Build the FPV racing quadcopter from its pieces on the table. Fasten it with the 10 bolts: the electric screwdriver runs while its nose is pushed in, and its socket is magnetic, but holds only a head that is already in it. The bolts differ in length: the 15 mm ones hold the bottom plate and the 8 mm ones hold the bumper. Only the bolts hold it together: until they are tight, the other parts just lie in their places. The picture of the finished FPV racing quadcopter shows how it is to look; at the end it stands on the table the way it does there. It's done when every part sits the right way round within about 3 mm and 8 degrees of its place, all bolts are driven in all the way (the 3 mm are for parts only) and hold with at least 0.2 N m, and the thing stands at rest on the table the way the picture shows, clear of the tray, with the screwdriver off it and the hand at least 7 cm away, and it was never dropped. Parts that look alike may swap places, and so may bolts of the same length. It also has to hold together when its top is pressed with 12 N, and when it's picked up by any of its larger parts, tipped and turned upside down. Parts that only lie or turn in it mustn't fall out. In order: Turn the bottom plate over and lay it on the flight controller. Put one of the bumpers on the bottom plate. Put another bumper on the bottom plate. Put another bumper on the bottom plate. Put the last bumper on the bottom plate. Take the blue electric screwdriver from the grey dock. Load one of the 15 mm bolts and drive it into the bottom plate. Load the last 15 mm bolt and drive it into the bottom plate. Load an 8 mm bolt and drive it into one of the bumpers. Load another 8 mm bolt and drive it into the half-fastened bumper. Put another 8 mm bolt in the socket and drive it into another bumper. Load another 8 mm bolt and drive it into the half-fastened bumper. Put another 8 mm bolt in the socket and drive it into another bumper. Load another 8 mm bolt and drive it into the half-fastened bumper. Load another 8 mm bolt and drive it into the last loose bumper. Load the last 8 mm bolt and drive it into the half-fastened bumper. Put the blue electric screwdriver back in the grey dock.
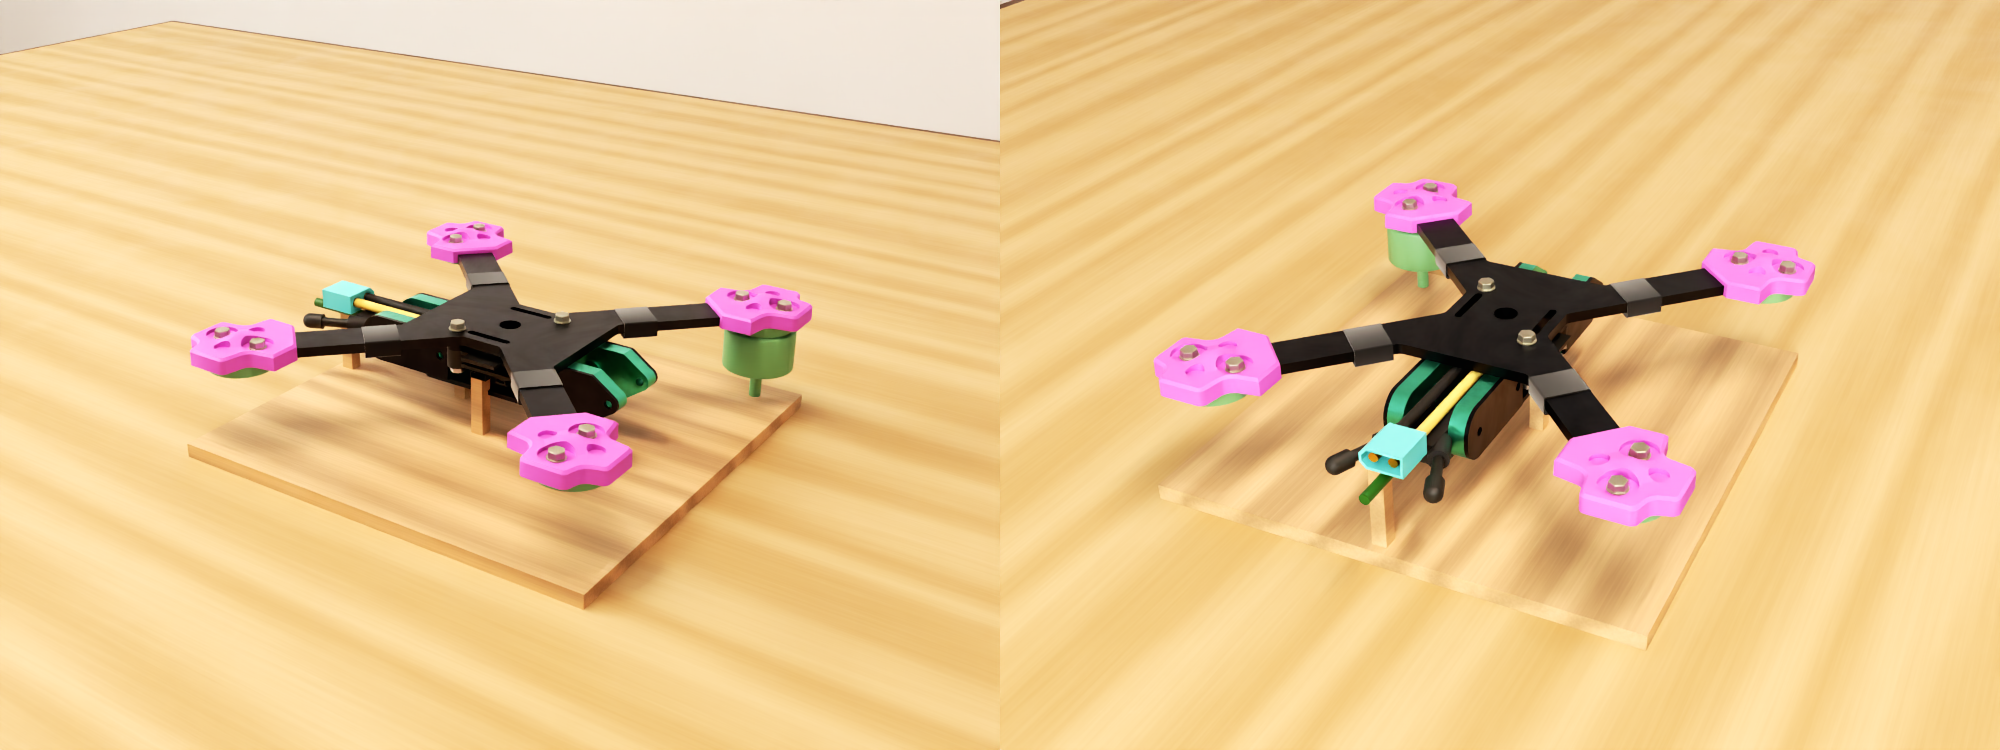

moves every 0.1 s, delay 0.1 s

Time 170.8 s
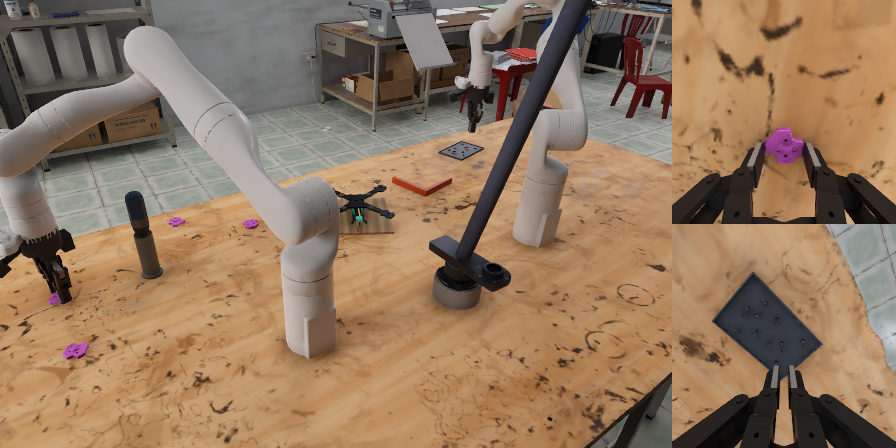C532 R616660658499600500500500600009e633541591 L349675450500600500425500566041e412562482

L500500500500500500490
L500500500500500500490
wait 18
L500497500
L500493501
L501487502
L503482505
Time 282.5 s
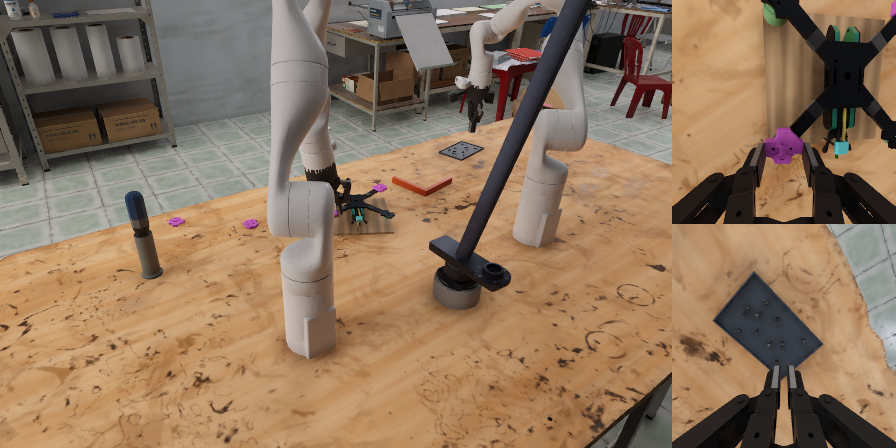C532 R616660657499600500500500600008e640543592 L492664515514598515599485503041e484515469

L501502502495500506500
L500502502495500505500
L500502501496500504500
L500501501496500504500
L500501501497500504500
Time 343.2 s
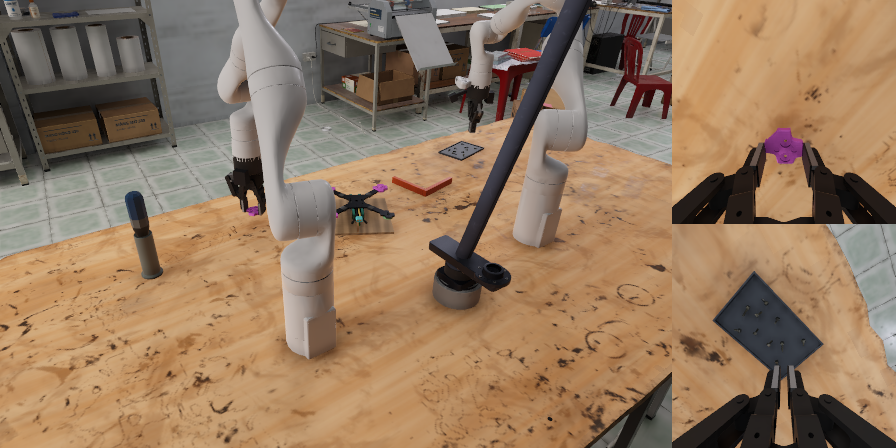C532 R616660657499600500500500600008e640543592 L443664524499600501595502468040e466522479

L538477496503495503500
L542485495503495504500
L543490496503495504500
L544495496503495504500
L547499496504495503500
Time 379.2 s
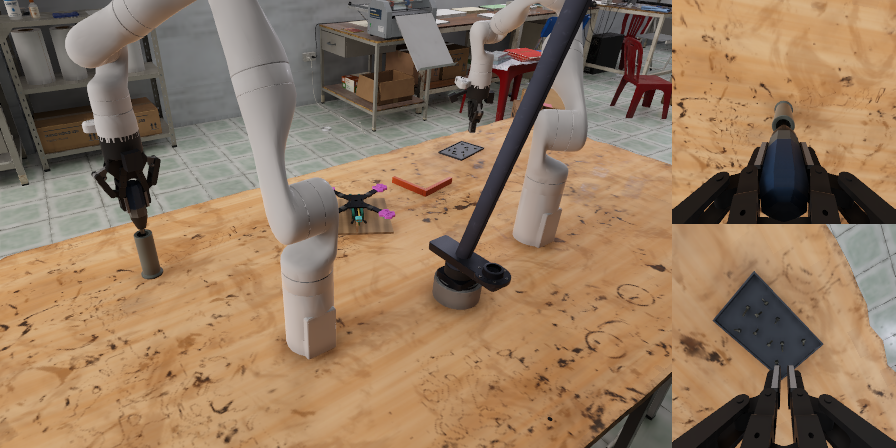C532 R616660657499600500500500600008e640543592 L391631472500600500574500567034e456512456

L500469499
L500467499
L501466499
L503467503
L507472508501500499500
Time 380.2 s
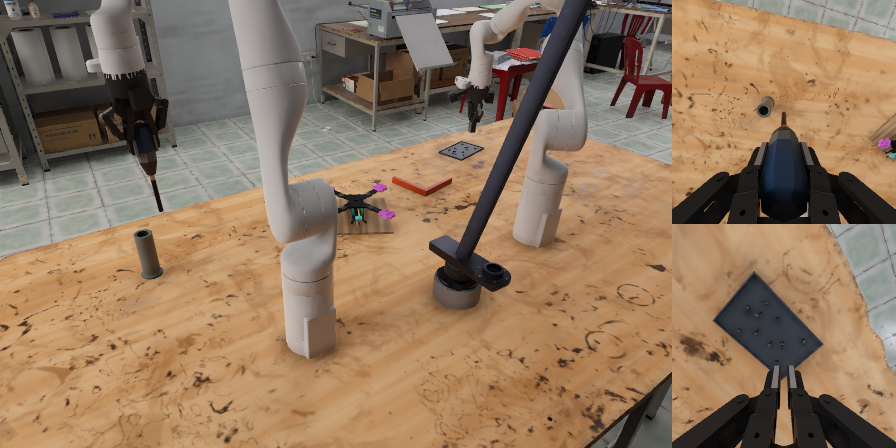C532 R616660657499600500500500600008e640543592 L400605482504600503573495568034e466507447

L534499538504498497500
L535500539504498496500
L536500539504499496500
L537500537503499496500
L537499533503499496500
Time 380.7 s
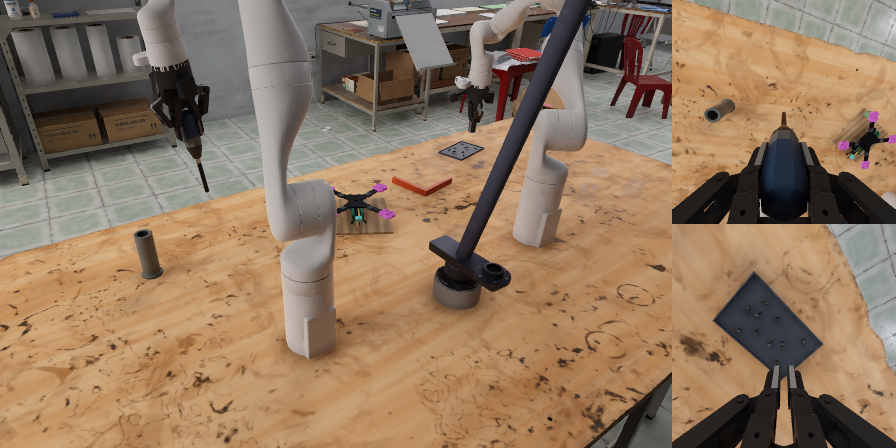C532 R616660657499600500500500600008e640543592 L418605503509599510571487570034e471507448

L538499530504499496500
L541499528504499496500
L545499526504498497500e514498496
L548498523504498497500
L548498518504498496500
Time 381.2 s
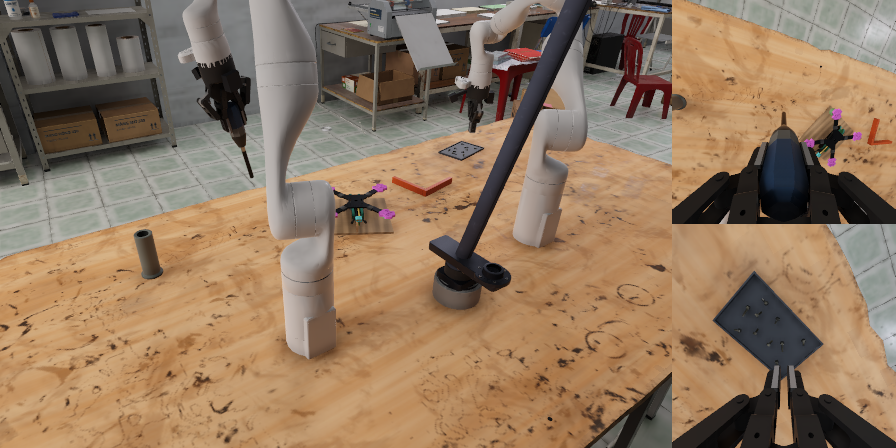C532 R616660657499600500500500600008e640543592 L441605518515598516567478570034e476506448

L550498515503499496500
L551498512503499496500
L552498510504499496500
L551499507504499496500
L553500507504499496500
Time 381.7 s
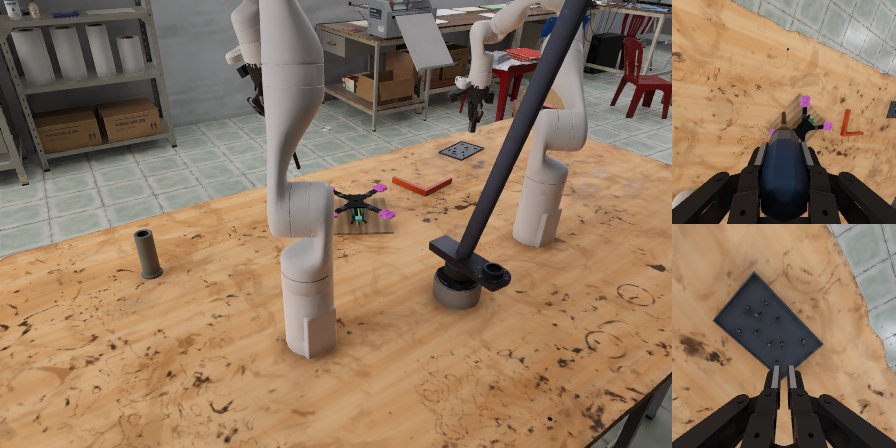C532 R616660657499600500500500600008e640543592 L467605526521595523564469570034e482504441

L552500507503498496500
L551500508503499496500
L549499508503499496500
L547498508504499496500
L545499509504499496500
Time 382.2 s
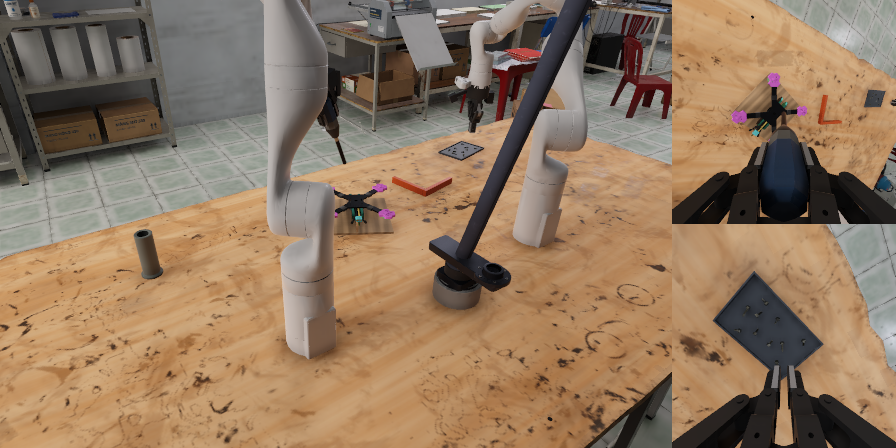C532 R616660657499600500500500600008e640543592 L495606531527592529560461570034e485503436

L544500510503499496500
L538500509502499497500
L531499508502499498500
L521498506502499498500
L513499504
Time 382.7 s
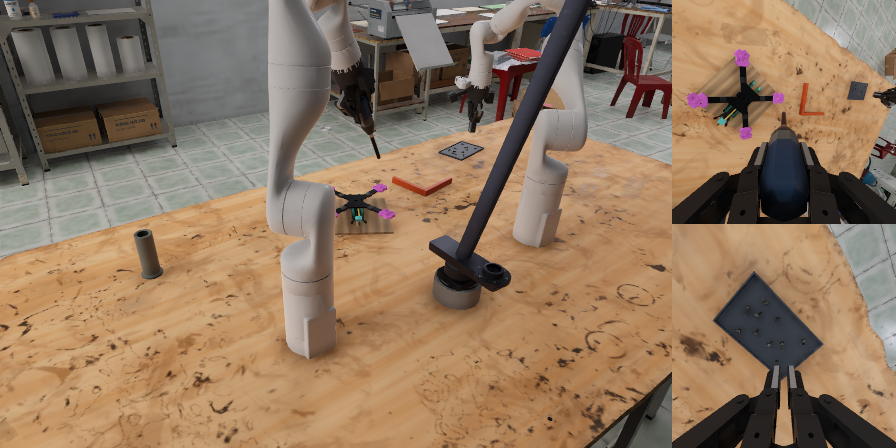C532 R616660657499600500500500600008e640543592 L515606535531589533556455569034e487503436

L506499503501500499500
hold
hold
hold
hold
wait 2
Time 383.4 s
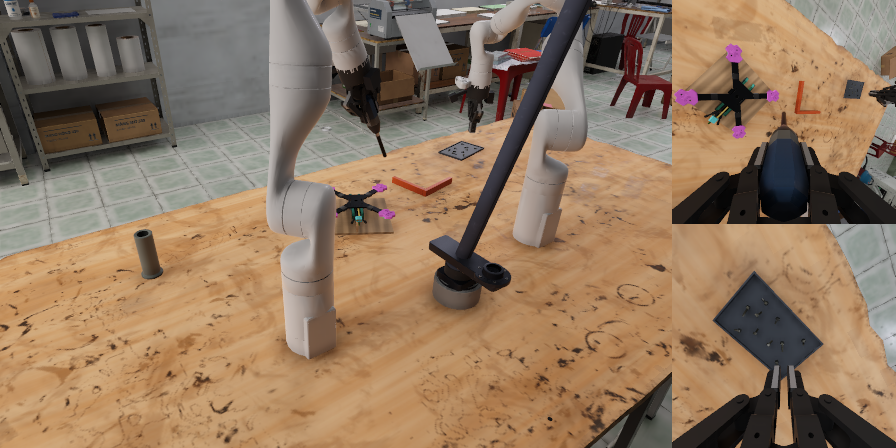C532 R616660657499600500500500600008e640543592 L517606536532588534555453569034e488504437

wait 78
R500501499
R500503499
R500507500
R499511500
R499514499
R499515499
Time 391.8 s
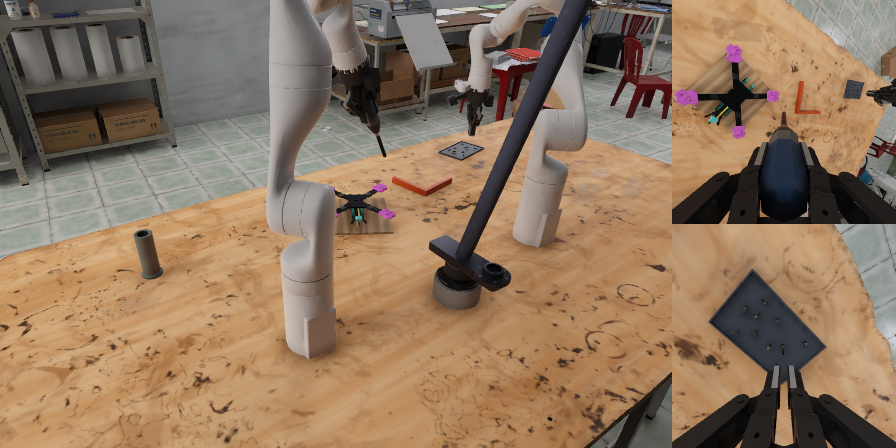C532 R616663657499600500500500600008e640544593 L517606536532588534555453569034e488504437

R500515500
R499514499
R499511499
R499507499500501500500
R500503500
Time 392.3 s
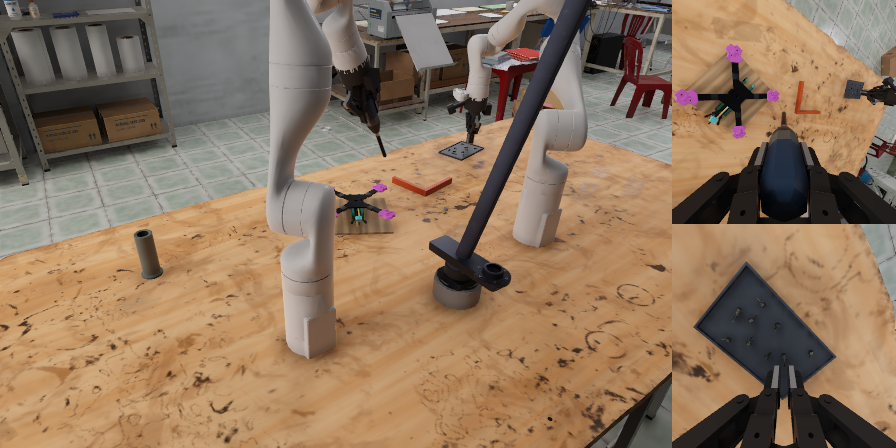C532 R616670657499600500500500600008e640547595 L517606536532588534555453569034e488504437

R500501500
hold
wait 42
R501502500
R501505500501499500500
R500507500
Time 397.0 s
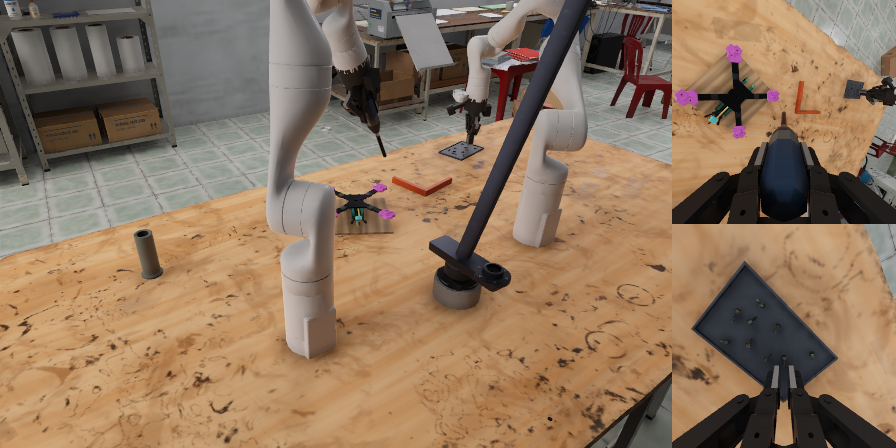C532 R616671657499600500501500600008e639548595 L517606536532588534555453569034e488504437

R500507500500499500500
R500507500
R500506500500499500500
R500504500
hold
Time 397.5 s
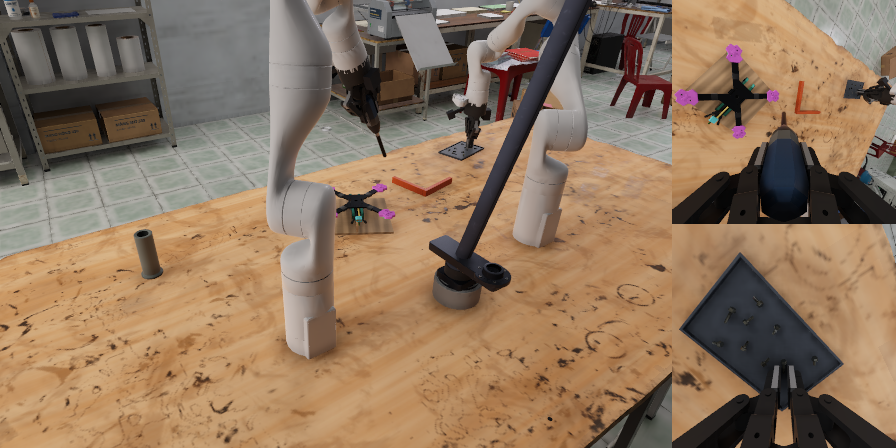C532 R616675657499600500499500600008e640550596 L517606536532588534555453569034e488504437

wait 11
R500501500500500500495
hold
hold
hold
R500501499500500500490
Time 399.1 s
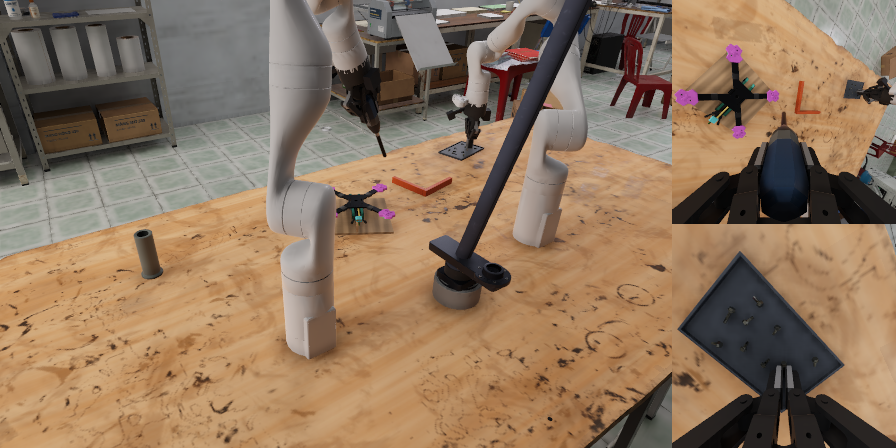C532 R616675657499600501499499600003e640550596 L517606536532588534555453569034e488504437

R500498500
hold
R500501501
hold
hold
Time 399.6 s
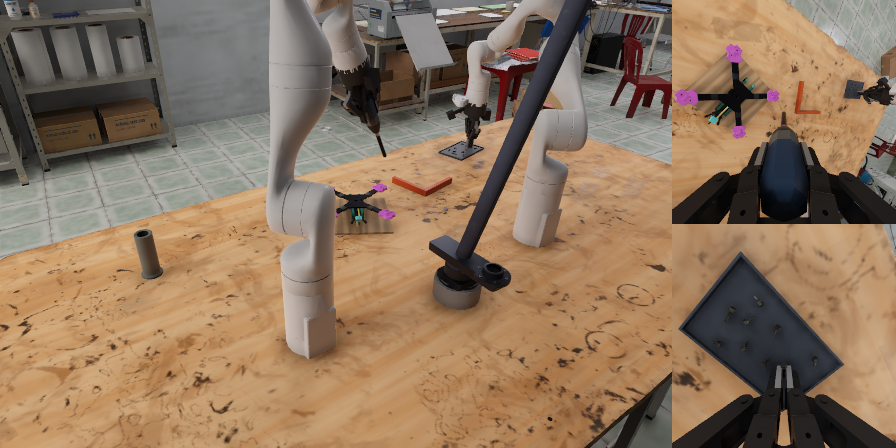C532 R616675657499600501499499600002e640549596 L517606536532588534555453569034e488504437

hold
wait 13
R500500499
R500498499
R499494499
R498489500
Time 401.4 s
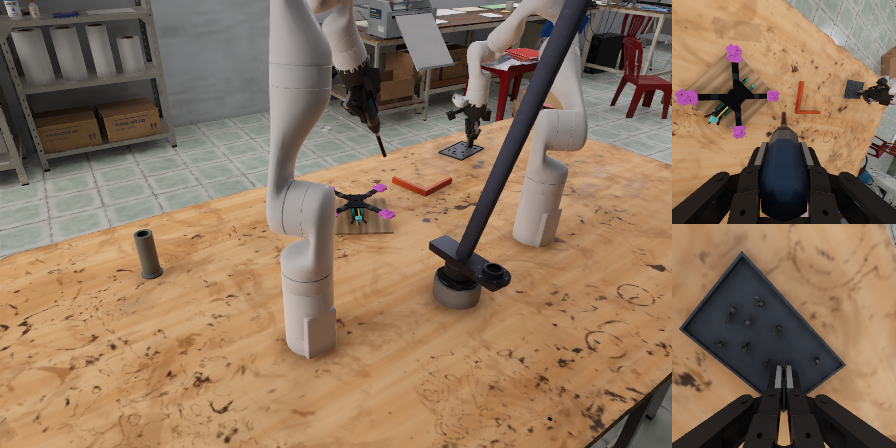C532 R616675656499600500499500600002e640549596 L517606536532588534555454569034e488504437

R496485497499499501500
R493483491497497502500
R489481486496495503500
R482481479495493505500 L500498500
R477484473494492506500 L500498501500500499500
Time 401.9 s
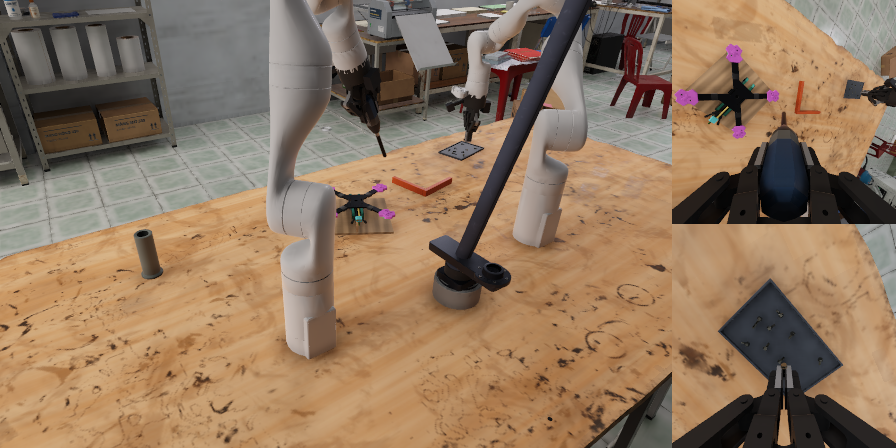C532 R612666652496600497493503600002e640545593 L517606536532588534555454569034e488504437

R474488470494491507500
R472493466493490507500
R471496461492490508500e510500497
R468495460493489509500
R468498460493489510500
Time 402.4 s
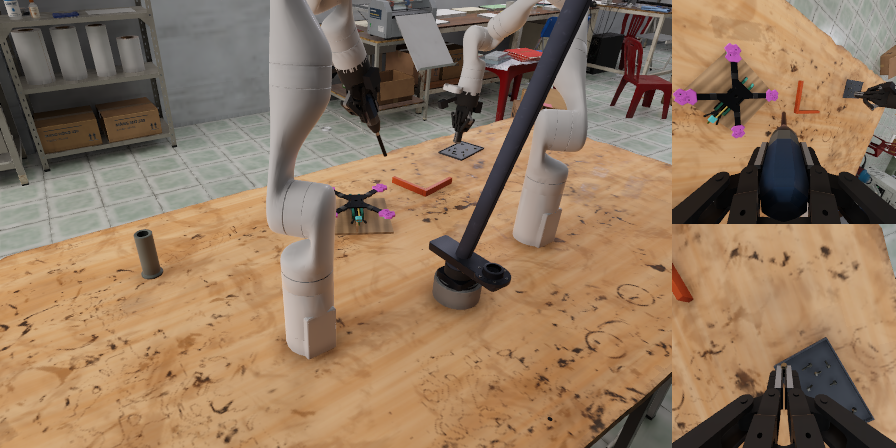C532 R597661634485597483475513596002e643542590 L517606537532588534555453569034e488504437

R468499461493490510500
R469500461493490510500
R467500461493490511500
R467500462494490511500
R468500463494490511500
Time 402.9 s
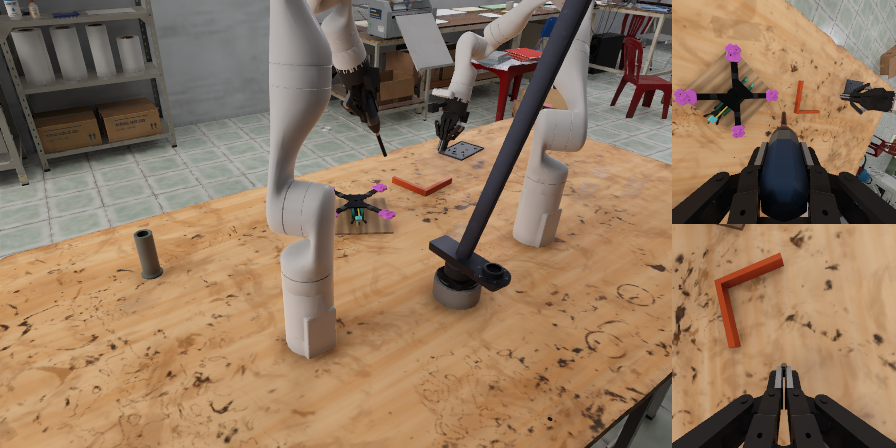C532 R580660612472591468454517587002e647544590 L517606537532588534555453569034e488504437

R467499463494490512500
R467499462495491512500
R468499463495491512500
R467500464496491512500
R467500462496492513500
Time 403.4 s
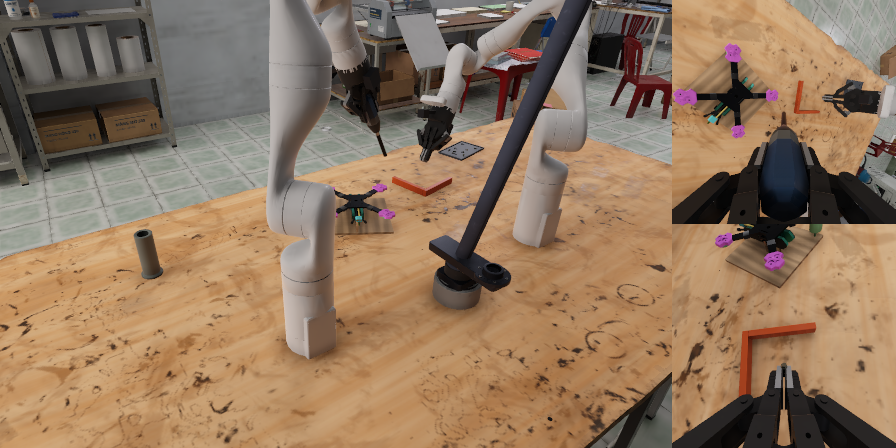C532 R563660592462580454436513576002e649550595 L517606537532588534555453569034e488504437

R467500461496492513500
R472500465496493512500
R476501470497494510500
R481501475498495509500
R486501480498496507500
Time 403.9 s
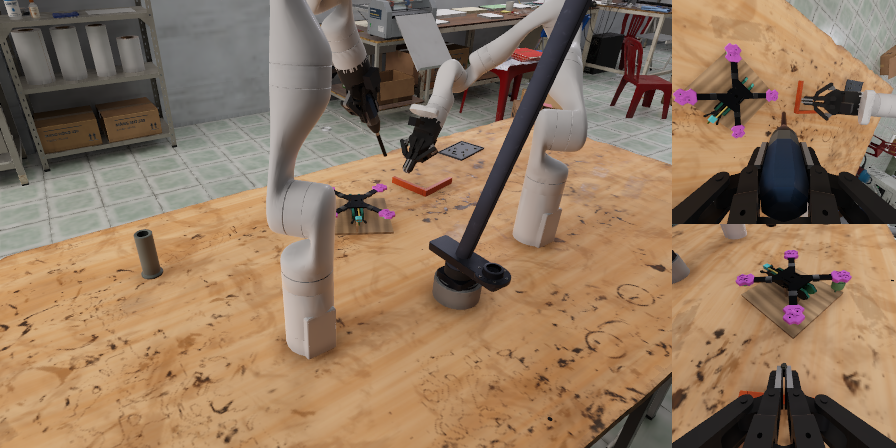C532 R548660574453568443425503566002e649562601 L517606537532588534555453569034e488504437

R492502487499498504500
R496501494499499502500
R499501497
R500501499500500501500
hold
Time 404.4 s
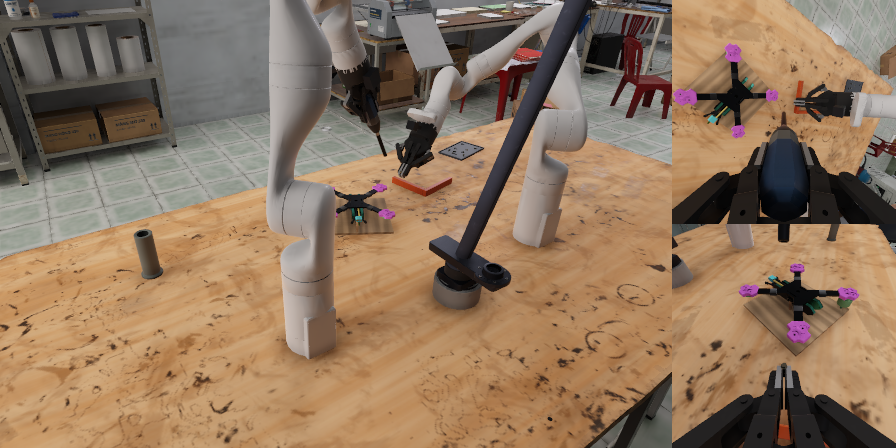C532 R545661568452564440422500563002e649567604 L517606537532588534555453569034e488504437

R500500501
hold
hold
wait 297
L501500501500501501500
R499500500501500501500 L503501502500503501500
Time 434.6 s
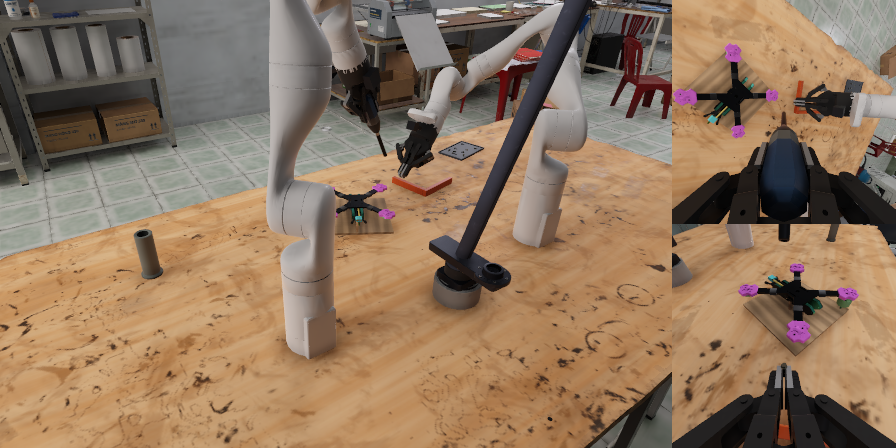C532 R545661569451564441422499563002e649567604 L517606537532588534555453569034e488504437

R499500500502499502500 L506503505501505503500
R499500501503498503500 L510506510502508505500
R499500501504497504500 L515510514503511506500
R499499501505496506500 L517513518504514507500e514506523
R498499501506496508500 L518515519504515508500
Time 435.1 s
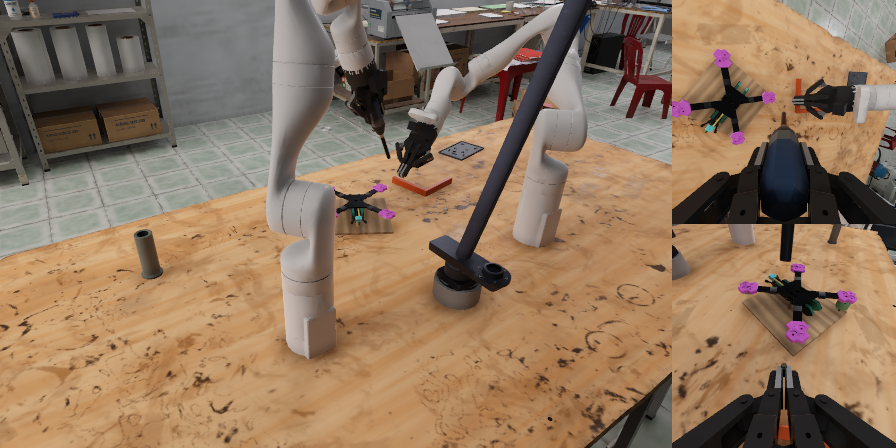C532 R544661569450564442421493561002e650568604 L521609541530590532566456561034e490505443

R498500502507496509500 L518516519504514508500
R499500502507495509500 L516517518504512507500
R499500502507495508500 L513515515503510506500
R499500501506496507500 L511512511502507504500
R499500500504497505500 L508510508501504501500
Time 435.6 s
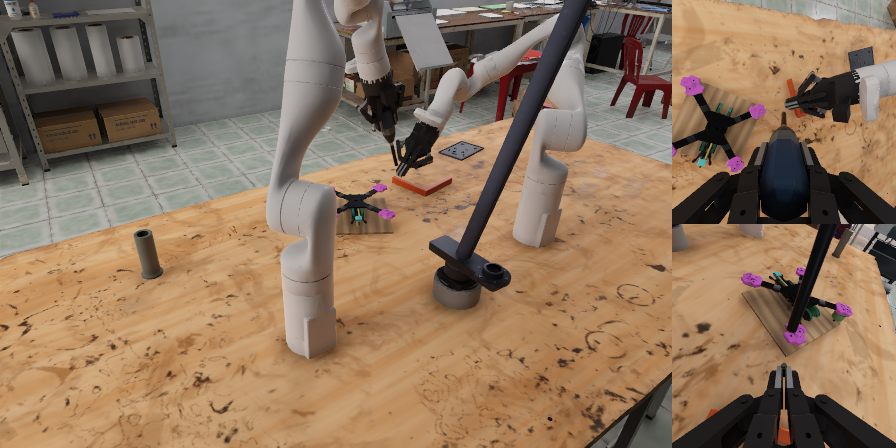C532 R543661570445563445419474552002e656573604 L530618551525592531584464540034e497510456

R500500501503498504500 L504508505501502500500
R500499500502499503500 L501504503501500500500
L501500501
R500500500
R500500501500499500500
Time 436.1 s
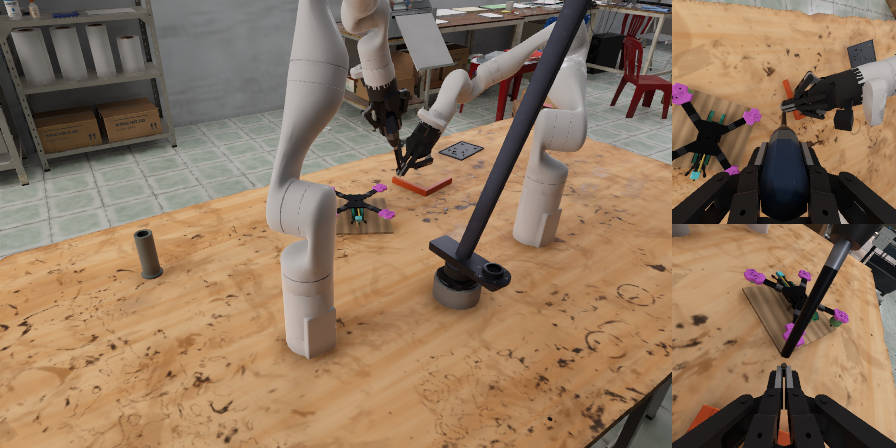C532 R543660570442562447419466548002e659575603 L532621553525592531586464536034e499511460

hold
L500499500
hold
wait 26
R500500499
R499499498
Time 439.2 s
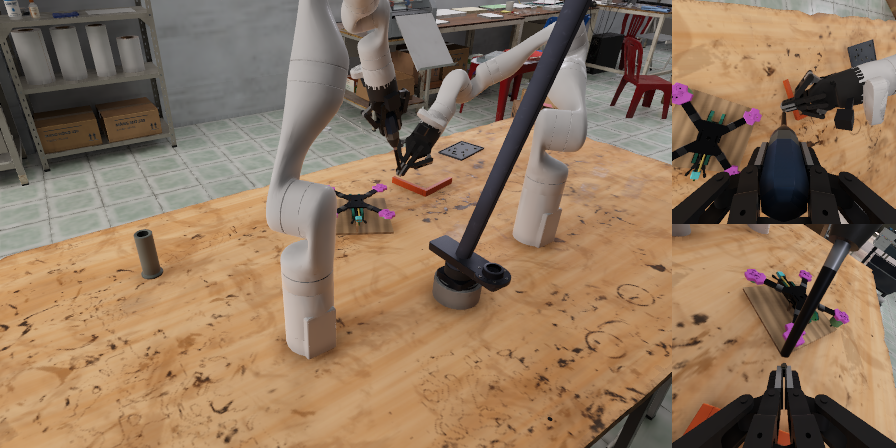C532 R543660570443562446419466547002e658575604 L532622553525592531586464536034e499511460

R499498496501500500500
R500496495
R500495496
R500495498
R499497499
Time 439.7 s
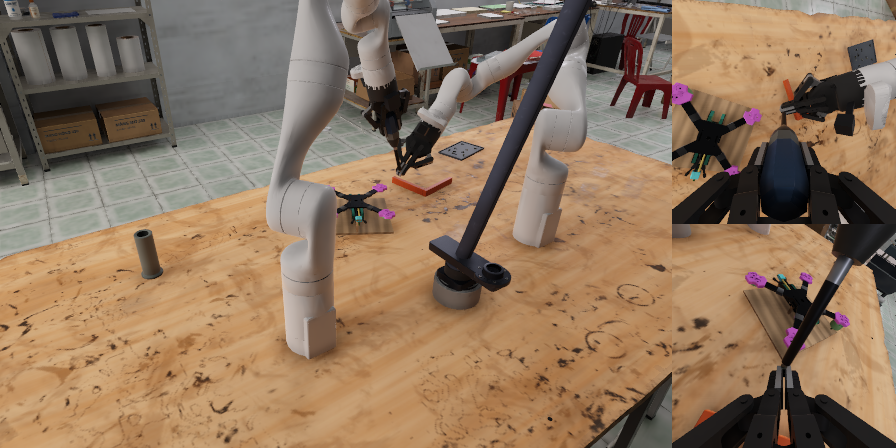C532 R543659568443562447419465547002e658573603 L532622553525592531586464536034e499511460

R499498500
R498498500
R498499500499501500500
R498499500498502498500
R500500500496503495500
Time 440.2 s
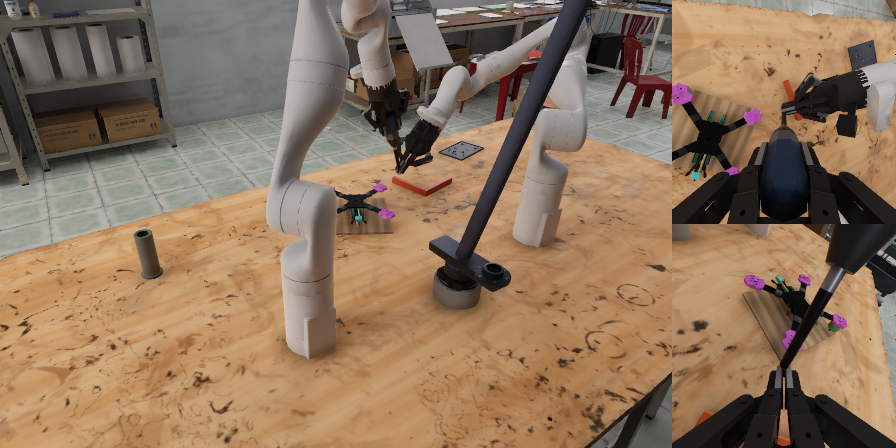C532 R542658568443562447419466547002e658572603 L532621553525592531586465536034e499511460

R500499500494504493500
R500500500493505492500
R500500500493505491500
R501500499492505490500
R501499499492505491500
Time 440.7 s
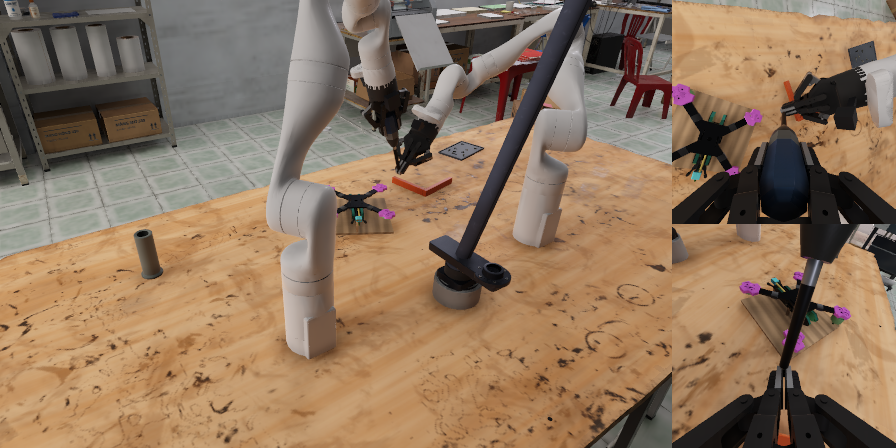C532 R543658568447564444419482556002e653568603 L532621553524592532586465536034e499511460

R501499499494505492500
R501500499495504494500
R501500499497502496500
R501500499498501498500
hold
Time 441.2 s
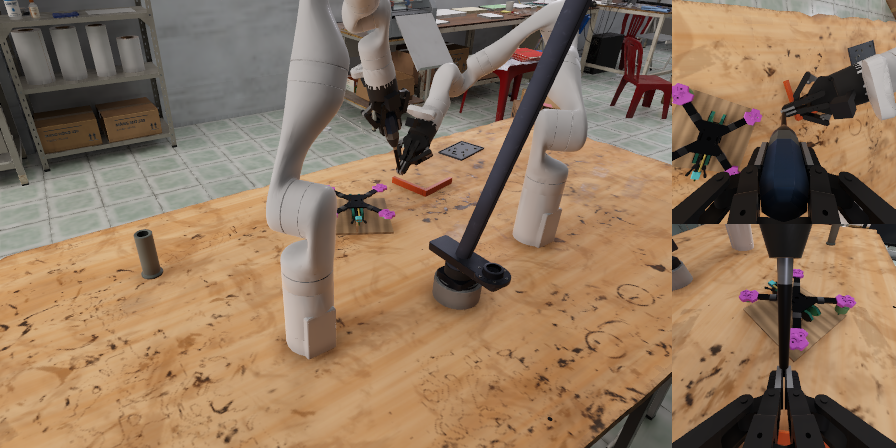C532 R543658567451564441422499563002e648565603 L532621553524592531586465536034e499511460

hold
hold
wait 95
R500501500500500500514
R500501500500500500503
hold
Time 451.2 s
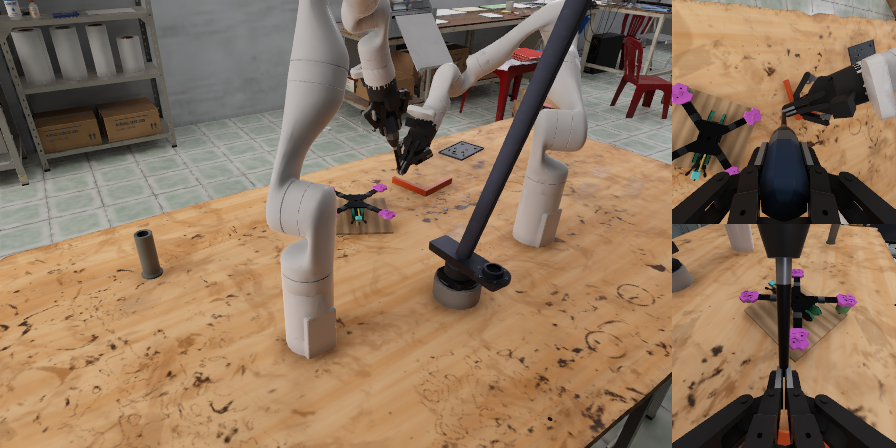C532 R543658567451564441422499563002e648565603 L532621553525592531586465536034e499511460

R501499501
R501498501 L498498499499500500500
R501496502 L494496497498500502500
R500495501 L488496495497500503500
R497495497499500501500 L483496492495500505500
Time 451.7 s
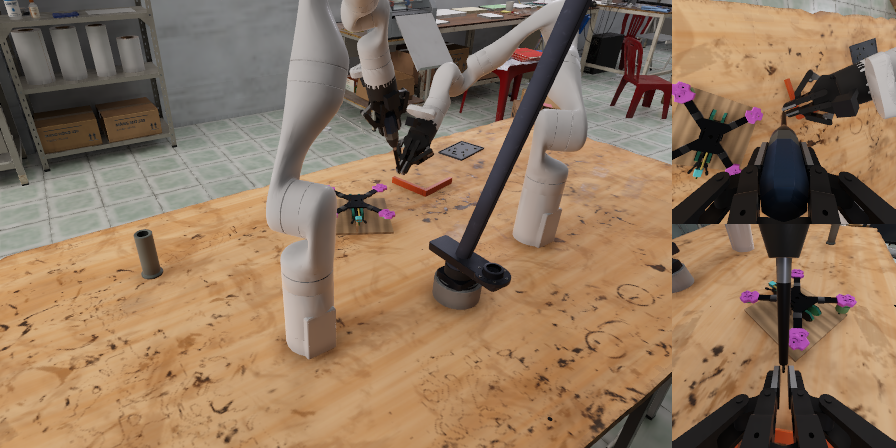C532 R544657567451564441422500563008e648565603 L531621553524593529586466537034e499511460

R493496491498500501500 L476496490492500506500
R487497484498500502500 L470496487489500508500
R481497479498500502500 L464498485487500510500
R477498473497500502500 L465500484487500510500
R474499471496500503500 L468502485489500509500
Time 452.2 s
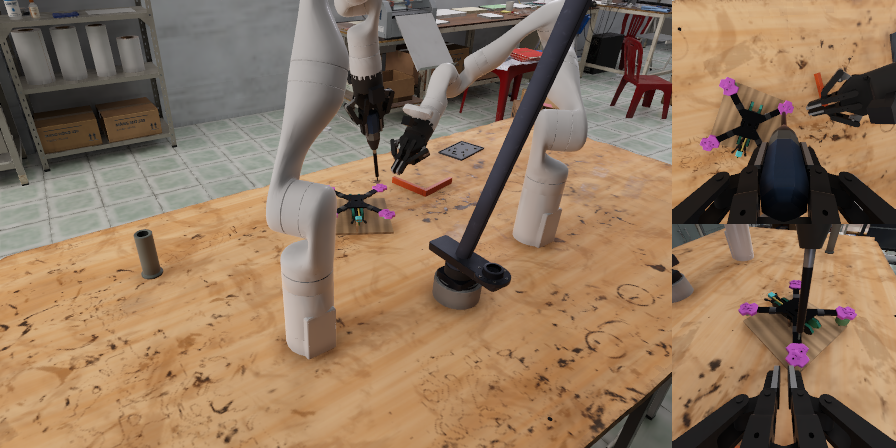C532 R539655562450561439422500563008e646566604 L518619546512598514590483541034e499512462

R474500471496500503500 L475503489492500507500
R475501472497500503500 L483505492494500505500
R475501471497500503500 L490506495496500504500
R474501470497501503500 L494506498498500502500
R475502472497501503500 L498504499
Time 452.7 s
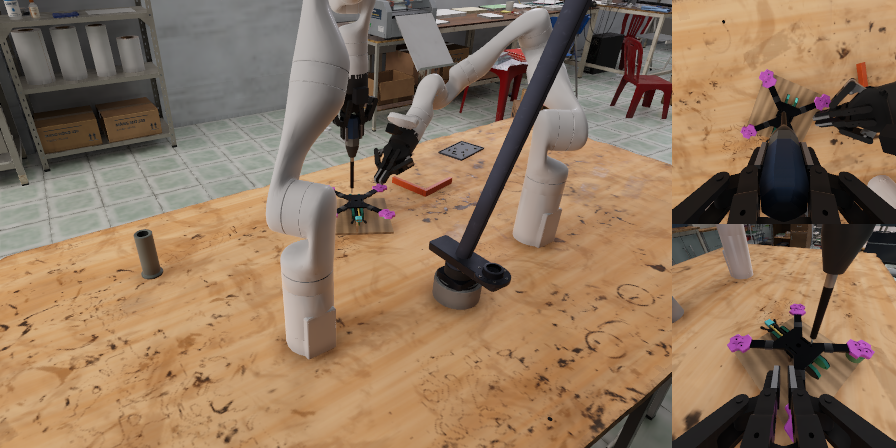C532 R525655546448555435422500563008e634572609 L506621541501600500591499542034e500515467

R479504476497500502500 L499502500
R483507481498500502500
R487508485
R492507489
R494506493
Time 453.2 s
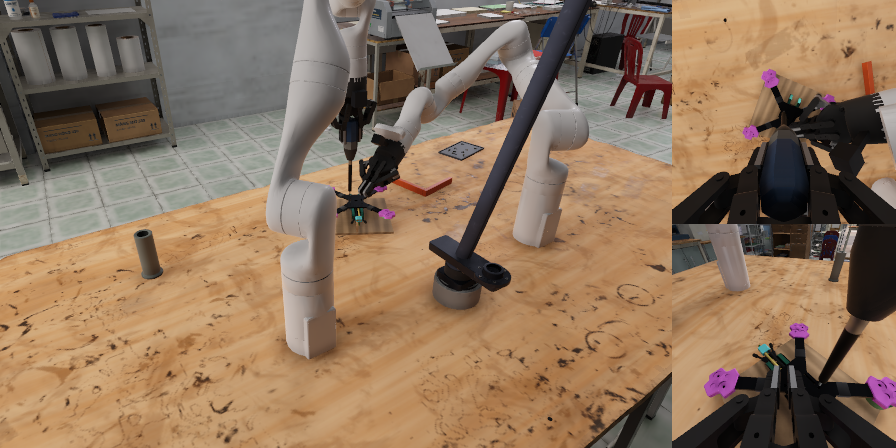C532 R515658534446550433422500563008e622580612 L506623541500600500591500542034e500515468

R497505497
R499503499
hold
hold
hold
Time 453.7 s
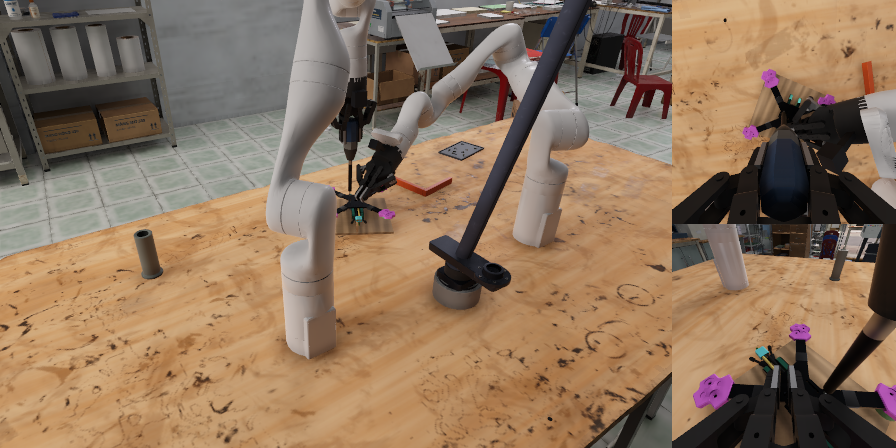C532 R513660532446550433422500563008e620582612 L506623541500600500591500542034e500515467

hold
hold
hold
hold
hold
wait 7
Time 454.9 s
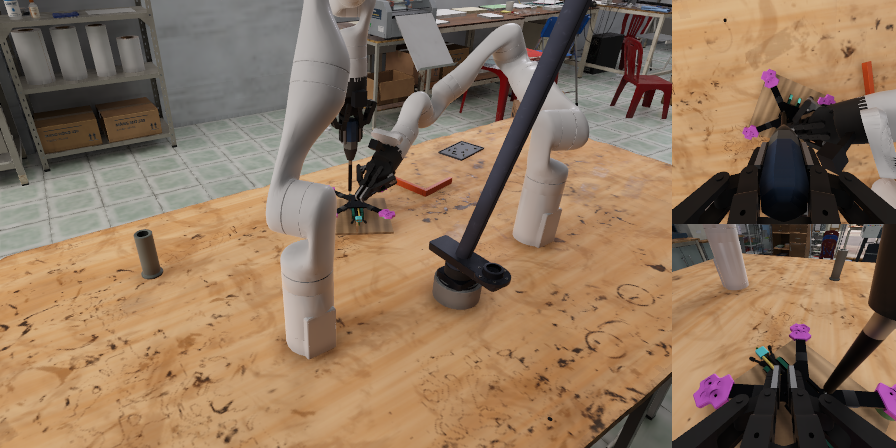C532 R513660532445550433422500563008e620582612 L506623541500600500591500542034e500515467

hold
hold
hold
hold
hold
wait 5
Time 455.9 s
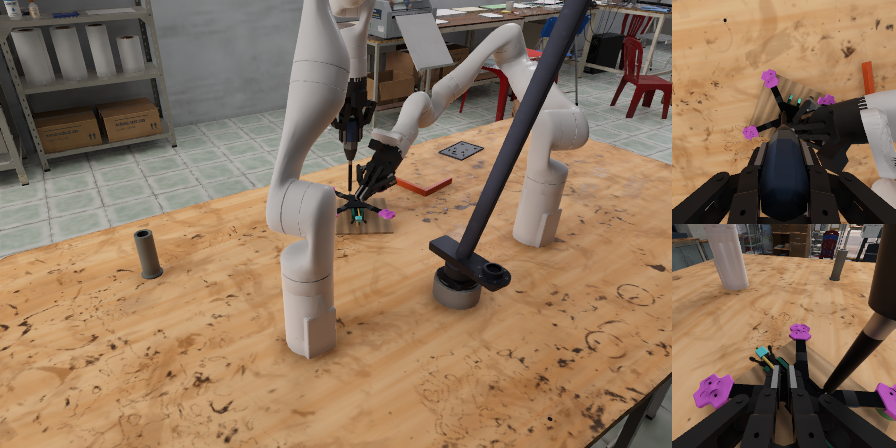C532 R513660532445550433422500563008e620582612 L506623541500600500591500542034e500515467

hold
hold
hold
hold
hold
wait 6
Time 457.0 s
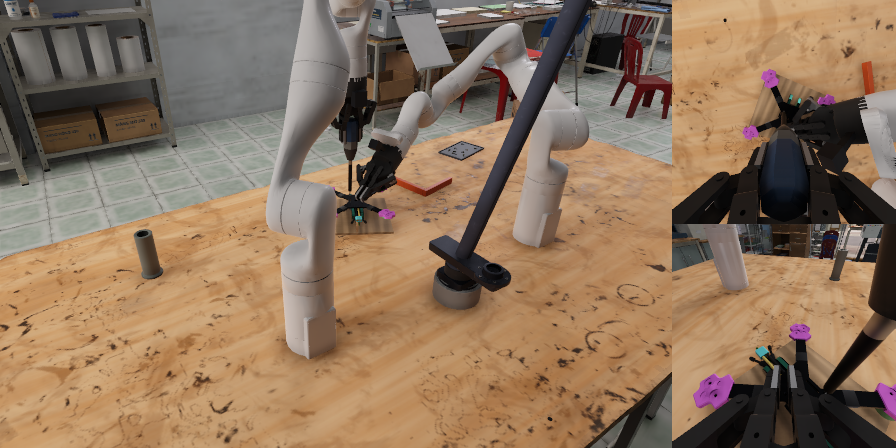C532 R513660532445550433422500563008e620582612 L506623541500600500591500542034e500515467

hold
hold
hold
hold
hold
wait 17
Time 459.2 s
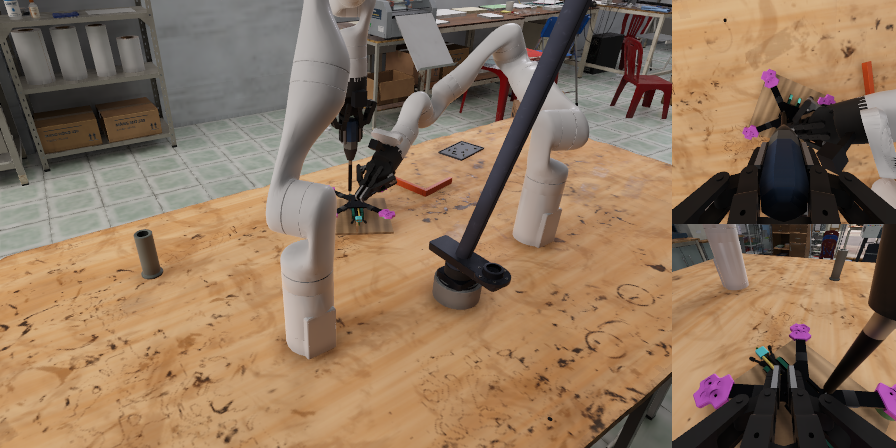C532 R513660532445550433422500563008e620582612 L506623541500600500591500542034e500515467

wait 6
R500501500 L500500500
R500502501
R500504501 L501501499500500501500
R500504500 L501501499
R500505499 L502501500
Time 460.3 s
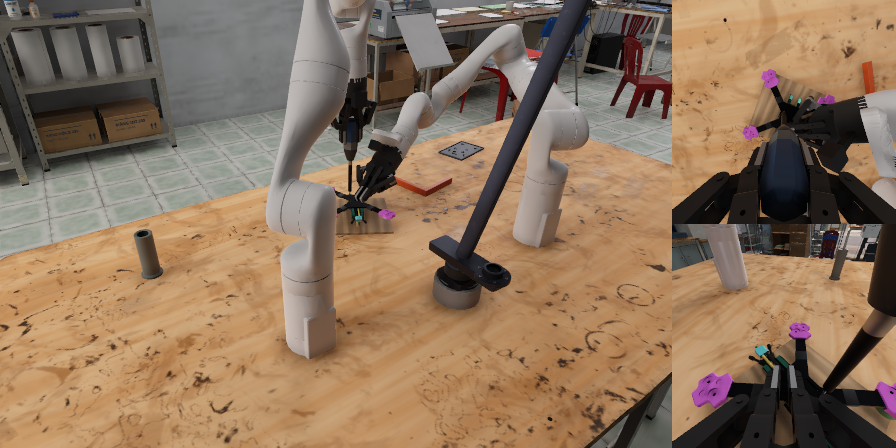C532 R513661532445550433422500563008e620582613 L506623541500600500591500542034e501515467

R500505500 L500500500
L501500500
R500502500
hold
hold
hold
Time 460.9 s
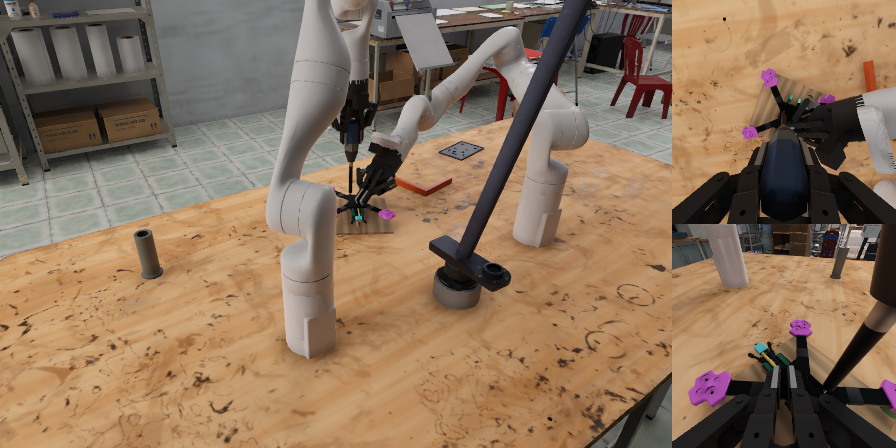C532 R513663532445550433422500563008e620584613 L506624540499600500591501542034e501515468

hold
hold
hold
hold
hold
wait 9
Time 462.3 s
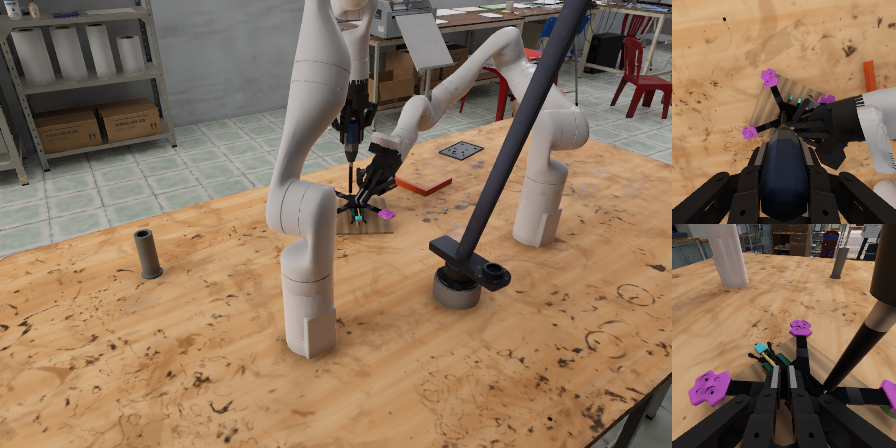C532 R513663532445550433422500563008e620584613 L506624540499600500591501542034e501515468

hold
hold
hold
hold
hold
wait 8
